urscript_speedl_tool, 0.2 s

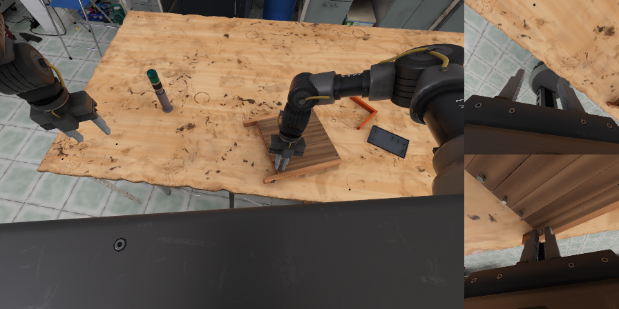R 175 670 280, -6 93 -37, 99 2 -11, 13. L -373 455 284, 0 100 0, 95 0 33, 60. Base. Camera 723, 0 90 44, 100 0 0

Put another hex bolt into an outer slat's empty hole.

speedl(in_tool([0.010, 0.078, -0.068, 0.12, 0.28, 0.05]), a=5) # right
rq_move(225) # right
speedl(in_tool([0.000, 0.000, 0.000, 0.00, 0.00, 0.00]), a=5) # left
rq_move(116) # left
set_base([0.000, 0.000, 0.00])
